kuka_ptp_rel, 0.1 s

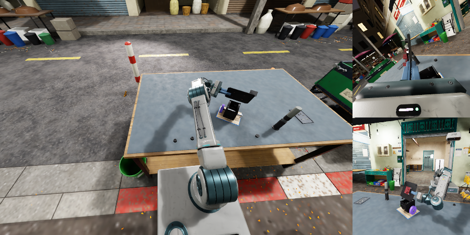R joints 0 75 -25 50 -55 101 -30, 610 -297 206, -58 -82 0, -72 51 -47, 2. Torso joints 505. Base. Camera -1 142 750, 62 -6 -78, -10 -99 0

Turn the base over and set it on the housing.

PTP_REL {A1 -0.03, A2 -0.54, A3 0.64, A4 0.76, A5 -0.77, A6 -0.20, A7 -5.50}
GRIP(0.4)
